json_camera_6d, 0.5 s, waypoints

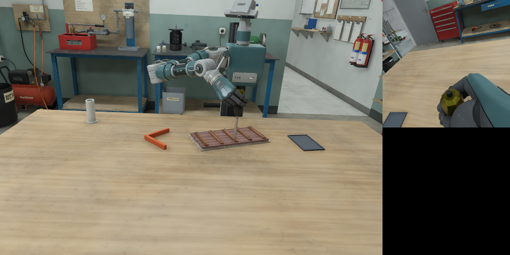R 215 -101 1155, 76 58 27, 0 42 -91, 0, tips 14 39 122, 23 49 123, 5 50 123, -10 44 55, -22 42 51. Base. Camera 527, 4 -92 -38
{"arm": {"position": [0.215, -0.101, 1.155], "rotation": [0.645, -0.693, -0.323, 0.000, 0.422, -0.906], "gripper": 0.000, "thumb": [0.014, 0.039, 0.122], "index": [0.023, 0.049, 0.123], "middle": [0.005, 0.050, 0.123], "ring": [-0.010, 0.044, 0.055], "little": [-0.022, 0.042, 0.051]}, "base": [0.000, 0.000, 0.000]}

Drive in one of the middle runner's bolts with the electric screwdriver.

{"arm": {"position": [0.215, -0.102, 1.154], "rotation": [0.647, -0.691, -0.322, 0.000, 0.422, -0.907], "gripper": 0.000, "thumb": [0.014, 0.069, 0.107], "index": [0.018, 0.032, 0.114], "middle": [0.005, 0.038, 0.115], "ring": [-0.010, 0.042, 0.057], "little": [-0.021, 0.041, 0.051]}, "base": [0.000, 0.000, 0.000]}
